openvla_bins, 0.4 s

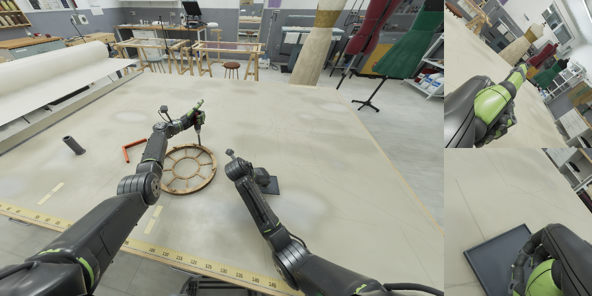R 153 160 663, 7 68 73, 92 -32 22, 0, tips 18 41 105, 19 53 107, 7 45 63, -10 43 56, -22 42 51. L -58 -147 697, 100 7 0, -5 74 -67, 0, tips 65 -95 79, 23 -33 64, 5 -30 63, -11 -29 64, -28 -44 75. Base. Head 0 45. Camera 1365, 0 -70 -71

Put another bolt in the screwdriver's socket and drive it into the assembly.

126 127 126 133 123 128 0 128 128 128 128 128 128 128 128 128 128 128 128 128 128 128 124 132 123 137 132 124 0 128 128 128 128 128 128 128 128 128 128 128 128 128 128 128 128 128 128 128 128
